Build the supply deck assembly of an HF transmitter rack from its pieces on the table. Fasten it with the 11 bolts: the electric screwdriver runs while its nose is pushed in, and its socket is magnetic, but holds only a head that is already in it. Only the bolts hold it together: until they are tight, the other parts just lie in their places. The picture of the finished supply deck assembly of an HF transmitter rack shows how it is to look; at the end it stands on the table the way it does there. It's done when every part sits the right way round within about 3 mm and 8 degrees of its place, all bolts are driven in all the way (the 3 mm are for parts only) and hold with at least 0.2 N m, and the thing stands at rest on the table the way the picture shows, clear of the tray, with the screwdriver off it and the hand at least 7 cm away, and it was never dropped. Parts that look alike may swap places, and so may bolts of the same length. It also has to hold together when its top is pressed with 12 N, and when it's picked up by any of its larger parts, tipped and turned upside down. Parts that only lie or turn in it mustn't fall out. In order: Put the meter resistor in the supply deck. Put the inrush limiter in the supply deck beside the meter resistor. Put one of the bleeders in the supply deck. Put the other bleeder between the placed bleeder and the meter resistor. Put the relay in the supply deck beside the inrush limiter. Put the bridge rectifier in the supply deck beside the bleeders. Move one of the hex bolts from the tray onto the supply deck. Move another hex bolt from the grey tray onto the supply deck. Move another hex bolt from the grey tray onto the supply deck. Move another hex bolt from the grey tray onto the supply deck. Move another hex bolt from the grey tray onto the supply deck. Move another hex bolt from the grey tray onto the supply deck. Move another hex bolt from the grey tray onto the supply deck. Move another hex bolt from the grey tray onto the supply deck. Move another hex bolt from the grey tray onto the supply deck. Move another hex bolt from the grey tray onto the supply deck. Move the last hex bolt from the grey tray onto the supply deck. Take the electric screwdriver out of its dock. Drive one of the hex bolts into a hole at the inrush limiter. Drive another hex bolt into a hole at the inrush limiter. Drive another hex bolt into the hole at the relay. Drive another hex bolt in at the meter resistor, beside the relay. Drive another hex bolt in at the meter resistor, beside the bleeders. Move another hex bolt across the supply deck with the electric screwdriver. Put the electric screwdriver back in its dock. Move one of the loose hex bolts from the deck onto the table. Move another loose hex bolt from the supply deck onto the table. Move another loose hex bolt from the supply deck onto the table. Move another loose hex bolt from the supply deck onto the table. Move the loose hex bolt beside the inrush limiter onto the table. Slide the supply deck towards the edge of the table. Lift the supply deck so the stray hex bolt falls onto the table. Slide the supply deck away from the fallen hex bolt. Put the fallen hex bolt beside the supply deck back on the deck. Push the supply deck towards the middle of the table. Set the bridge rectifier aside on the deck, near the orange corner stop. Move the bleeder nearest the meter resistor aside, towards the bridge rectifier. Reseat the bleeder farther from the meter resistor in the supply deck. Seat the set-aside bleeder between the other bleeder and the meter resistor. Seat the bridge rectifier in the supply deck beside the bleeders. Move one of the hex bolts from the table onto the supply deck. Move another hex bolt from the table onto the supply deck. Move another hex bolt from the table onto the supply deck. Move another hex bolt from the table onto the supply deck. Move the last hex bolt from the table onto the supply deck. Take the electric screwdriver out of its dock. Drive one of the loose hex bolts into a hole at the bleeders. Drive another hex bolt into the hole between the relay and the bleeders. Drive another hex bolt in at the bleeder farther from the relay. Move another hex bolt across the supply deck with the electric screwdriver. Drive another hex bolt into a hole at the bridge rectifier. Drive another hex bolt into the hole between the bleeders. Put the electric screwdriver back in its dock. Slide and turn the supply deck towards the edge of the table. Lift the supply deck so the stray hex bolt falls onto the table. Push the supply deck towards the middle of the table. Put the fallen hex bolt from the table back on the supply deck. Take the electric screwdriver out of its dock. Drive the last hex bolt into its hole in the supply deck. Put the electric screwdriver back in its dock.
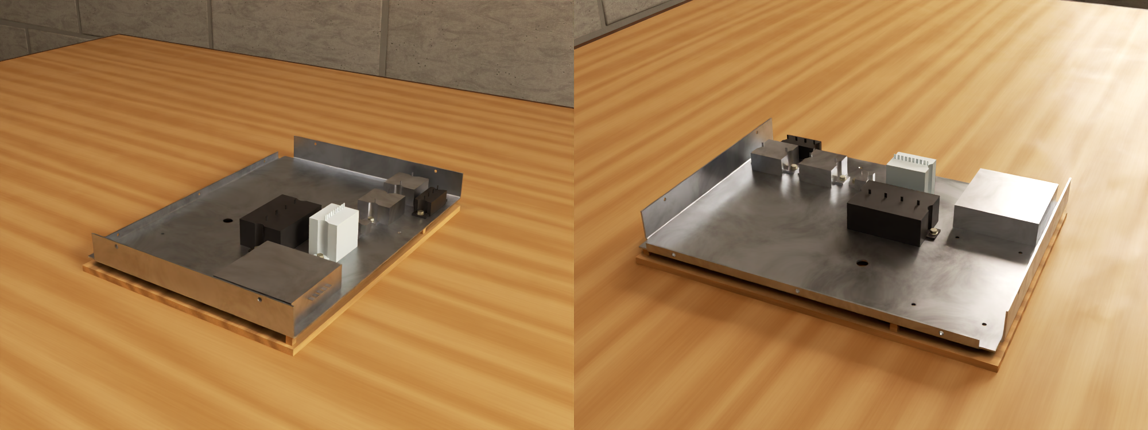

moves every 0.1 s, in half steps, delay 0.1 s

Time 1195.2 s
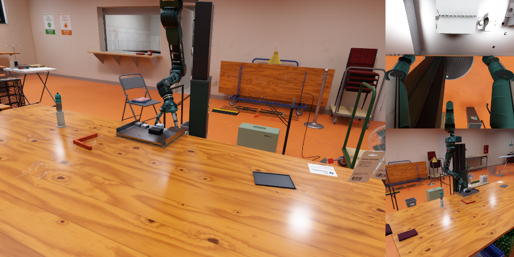C520 R471622593500600501441500581148t500416653i570540654m427542652e480546667

R487496472
R490496475
R492496481i510506495
R494496484
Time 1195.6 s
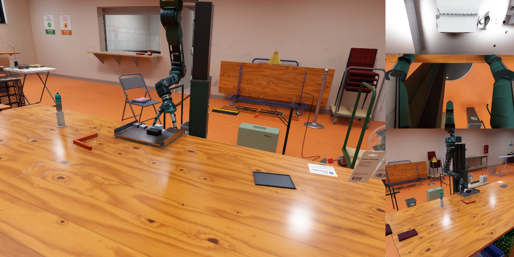C520 R470622590501600501441500581148t500415652i573542652m427542652e480548664

hold
Rt500497498
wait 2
Rt500497499
Ri508505495
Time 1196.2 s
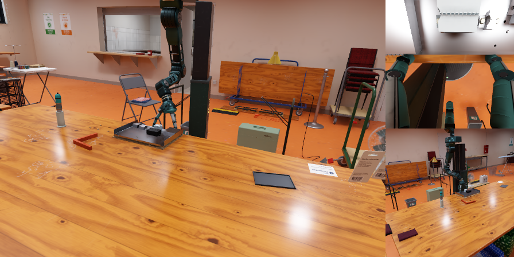C520 R470622590501600501441500581148t500415652i574543652m427542652e479548664

hold
hold
Ri508505496
R493494485497498503500t500498499
Rt500498500i507504497
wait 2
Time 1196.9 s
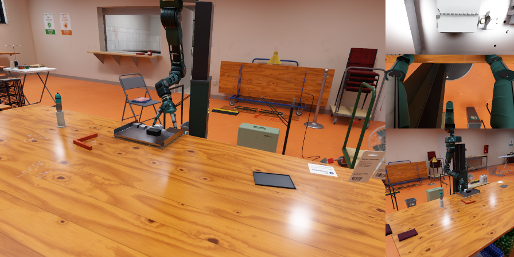C520 R470622590501600501441499581148t500415652i574542652m427542652e479548663

hold
Rt500499499
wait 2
R494496487
Rt500499500
hold
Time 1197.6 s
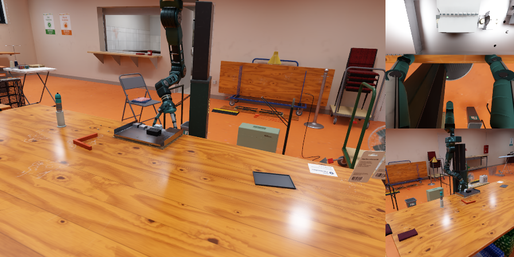C520 R470622590501600501441500581148t500415652i574542652m427542652e479548663

Ri507504497
hold
hold
Ri506504496
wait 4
Rt500500499
hold
hold
